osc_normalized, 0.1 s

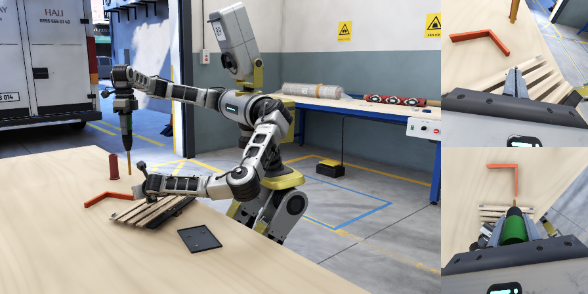R 492 -100 1040, 0 0 -100, -50 -87 0, 37. L 458 6 822, 3 -89 -46, -100 -6 4, 2. Base. Camera 666 1271 1306, -36 -90 -24, -93 37 -1

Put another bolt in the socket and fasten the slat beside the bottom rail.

[0.000, 0.000, 0.000, 0.000, 0.000, 0.000, 1.00, 0.049, -0.110, 0.014, -0.118, -0.017, -0.019, 0.99, 0.000, 0.000, 0.000]
